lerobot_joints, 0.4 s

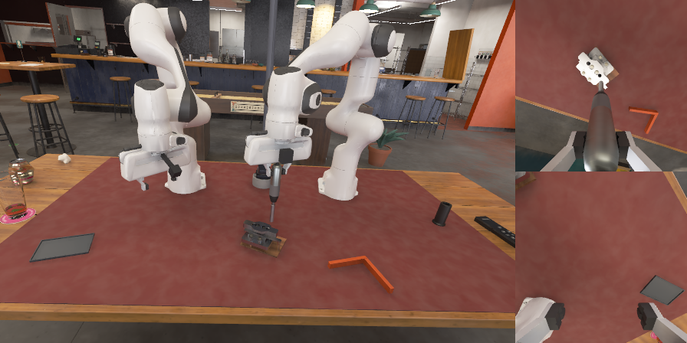R joints 38 -23 -38 157 -20 44 -28, 440 -344 220, 0 0 -100, 71 -71 0, 80. L joints 54 0 -12 127 0 52 -114, 450 3 275, 1 0 -100, -39 92 -1, 32. Camera 1167 -93 597, -91 5 -41, 3 100 6
{"right_j1.pos": 37.8, "right_j2.pos": -23.4, "right_j3.pos": -37.6, "right_j4.pos": 156.9, "right_j5.pos": -20.3, "right_j6.pos": 43.8, "right_j7.pos": -27.7, "right_grip.pos": 99, "left_j1.pos": 54.3, "left_j2.pos": 0.2, "left_j3.pos": -11.8, "left_j4.pos": 127.3, "left_j5.pos": -0.1, "left_j6.pos": 51.8, "left_j7.pos": -114.3, "left_grip.pos": 39}

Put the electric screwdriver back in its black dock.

{"right_j1.pos": 37.8, "right_j2.pos": -23.4, "right_j3.pos": -37.5, "right_j4.pos": 156.9, "right_j5.pos": -20.3, "right_j6.pos": 43.9, "right_j7.pos": -27.6, "right_grip.pos": 99, "left_j1.pos": 52.1, "left_j2.pos": -13.4, "left_j3.pos": -15.9, "left_j4.pos": 139.8, "left_j5.pos": -4.4, "left_j6.pos": 53.3, "left_j7.pos": -82.6, "left_grip.pos": 0}
